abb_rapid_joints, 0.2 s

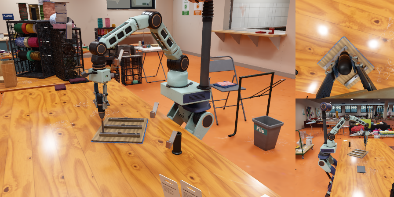R joints -23 37 -9 79 5 64 -16, 579 170 185, 1 -1 -100, 50 -87 1, 35. Torso joints 305. Base. Camera 881 1400 620, -39 -86 -31, -91 42 -2
MoveAbsJ [-23.1,37.1,-8.7,79.0,5.3,63.9,-16.0], vmax, fine, tool0;
g_MoveTo 35.1;
Set_torso [304.7];
Set_base [0.0,0.0,0.0];

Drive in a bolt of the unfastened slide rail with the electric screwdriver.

MoveAbsJ [-23.2,37.3,-8.7,79.1,5.2,63.7,-16.0], vmax, fine, tool0;
g_MoveTo 25.5;
Set_base [0.0,0.1,0.0];
